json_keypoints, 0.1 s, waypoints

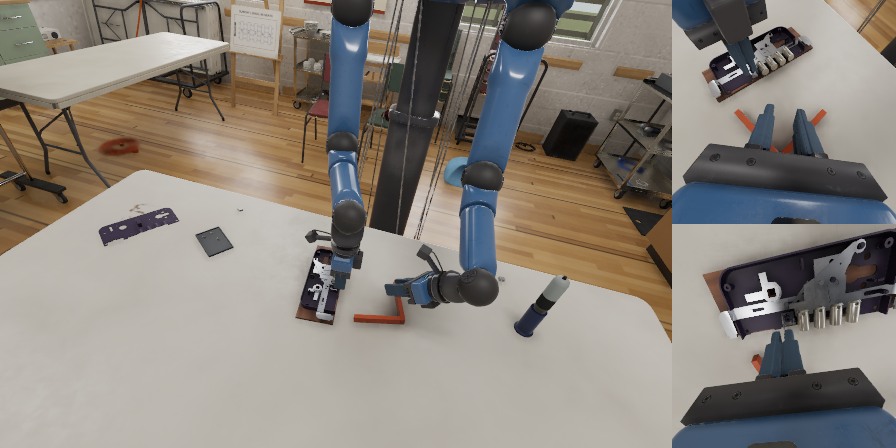R 506 -64 59, 0 0 -100, -99 -13 0, 5. L 497 75 92, -33 -67 -67, -82 56 -15, 29. Base. Camera 1062 38 724, -75 -18 -64, -30 95 8
{"right": {"points": [506.7, -65.1, 178.7, 518.7, -62.9, 58.7, 493.9, -66.1, 58.8]}, "left": {"points": [536.2, 155.0, 172.6, 476.8, 88.9, 88.4, 516.7, 61.5, 95.9]}, "base": [0.0, 0.0, 0.000]}

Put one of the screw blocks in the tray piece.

{"right": {"points": [506.2, -64.4, 178.5, 520.0, -62.6, 58.5, 492.8, -66.3, 58.5]}, "left": {"points": [535.5, 155.1, 172.8, 476.7, 88.8, 88.3, 516.5, 61.6, 96.1]}, "base": [0.0, -30.6, 0.000]}
